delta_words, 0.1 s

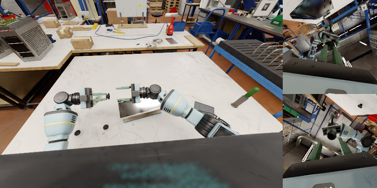R -129 412 353, -100 0 -8, 6 71 -70, 54. L -211 419 341, 99 4 14, -7 -66 75, 18. Base. Camera 663, 0 76 65, 100 0 0

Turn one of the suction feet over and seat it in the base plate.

R right 0 tipaway 0 L right 16 up 7 away 6 tipaway 4 cw 3 tipright 2 close 18 B500500500
